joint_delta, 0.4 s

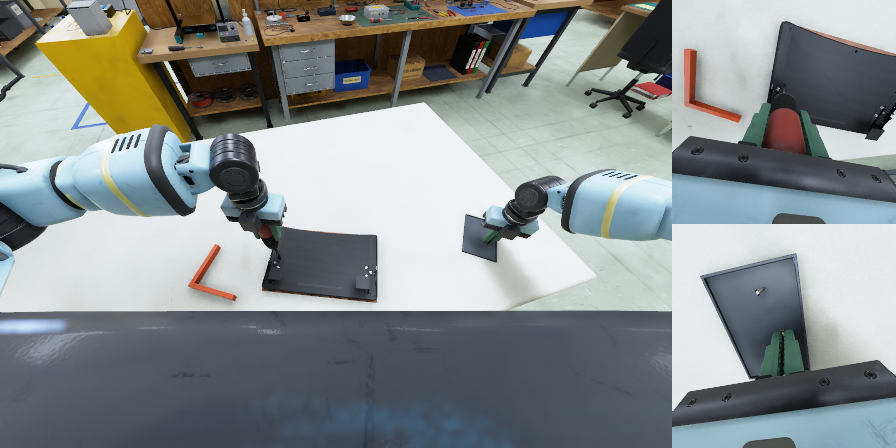R joints 104 57 -121 77 95 -54 -141, 490 -464 775, 0 0 -100, -34 -94 0, 4. L joints 99 40 -91 114 80 -87 68, 426 160 915, -1 0 -100, -11 -99 0, 36. Torso joints 460. Base. Head 0 56. Camera 150 0 1365, 56 0 -83, 0 -100 0

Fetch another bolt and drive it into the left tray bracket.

R499501500500499502500496 L495499497497494504499464 B500500500
